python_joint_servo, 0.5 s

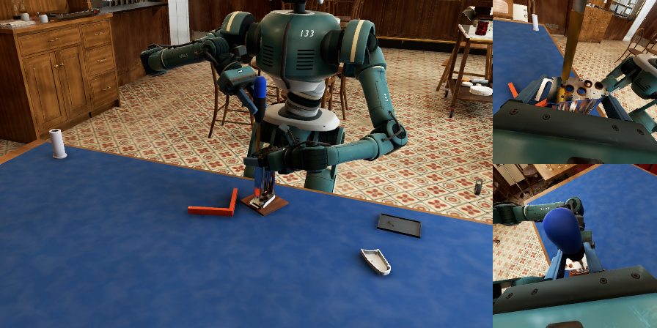R joints 77 36 -69 116 84 -56 2, 433 33 311, 21 74 -64, 96 -26 1, 34. L joints 39 29 -44 81 -64 85 -83, 416 41 157, -40 -86 -32, -91 42 0, 97. Torso joints 403. Base. Camera 1423 457 670, -81 -37 -44, -42 91 1
right.servo_j([1.337, 0.636, -1.212, 2.020, 1.459, -0.973, 0.036])
right.gripper.move(0.034)
left.servo_j([0.683, 0.500, -0.765, 1.414, -1.120, 1.486, -1.450])
left.gripper.move(0.097)
torso.move(0.403)
base.move(0.000, 0.000, 0.000)

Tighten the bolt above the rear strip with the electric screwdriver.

right.servo_j([1.364, 0.591, -1.220, 2.108, 1.376, -0.998, 0.198])
right.gripper.move(0.000)
left.servo_j([0.681, 0.499, -0.768, 1.407, -1.124, 1.489, -1.459])
left.gripper.move(0.058)
